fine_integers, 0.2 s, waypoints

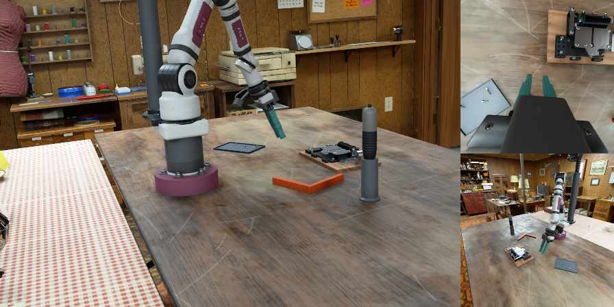R 346 165 68, 37 -8 -93, -5 -100 6, 22. Camera -315 -1402 450, 29 92 -25, 95 -32 -7
34636,16507,6780,30142,-541,5753,2209

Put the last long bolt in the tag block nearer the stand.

34115,17911,6664,30375,420,5139,2209
